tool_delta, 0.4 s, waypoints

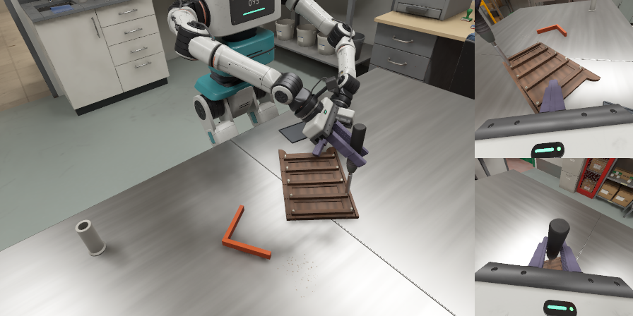R 273 534 618, 70 64 -31, -41 0 -91, 31. L 210 666 807, -49 57 -66, -80 0 60, 0. Base. Camera 703, -5 64 77, 100 8 0

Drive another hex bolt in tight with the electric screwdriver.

R500501502500500500469 L490501504499498500500 B500500500
